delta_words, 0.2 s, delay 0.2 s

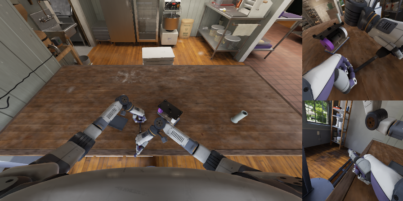R -65 691 136, -16 87 -47, -94 -28 -20, 0, tips 67 94 80, 22 39 73, 5 32 59, -11 30 56, -28 38 69. L -82 703 336, 3 94 -35, -100 0 -9, 0, tips 17 -40 105, 19 -53 107, 6 -44 67, -10 -42 59, -22 -40 54. Base. Head 0 52. Camera 698, 0 79 61, 100 0 0

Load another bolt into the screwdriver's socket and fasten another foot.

R up 1 near 1 tipaway 0t497501500i500501498m500502498r500501498l499500498 L right 1 down 2 near 4 tipaway 0t501499500i501502498m500500503r500501502l501501501 B500500500 E500500
